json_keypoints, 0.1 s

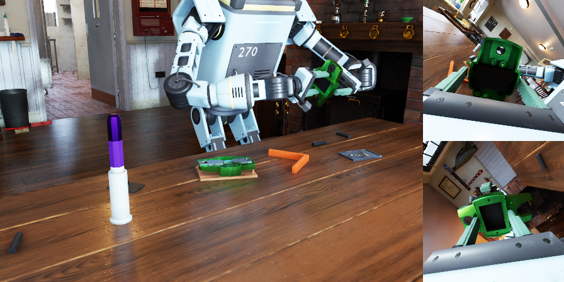R 450 -18 225, 0 100 0, -50 0 -87, 62. L 451 14 226, 0 -100 0, -86 0 50, 109. Base. Camera 1336 -1097 405, -79 55 -28, 58 82 0
{"right": {"points": [449.5, -137.6, 224.6, 470.4, -17.7, 260.2, 429.4, -17.6, 189.1]}, "left": {"points": [451.0, 134.1, 226.3, 395.2, 14.2, 258.8, 506.7, 14.1, 193.9]}, "base": [0.0, 0.0, 0.000]}

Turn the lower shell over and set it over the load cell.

{"right": {"points": [450.3, -137.6, 225.6, 468.3, -17.6, 257.1, 432.3, -17.5, 194.5]}, "left": {"points": [450.7, 134.0, 225.7, 394.6, 14.0, 258.6, 506.9, 14.0, 193.1]}, "base": [0.0, -0.1, 0.000]}
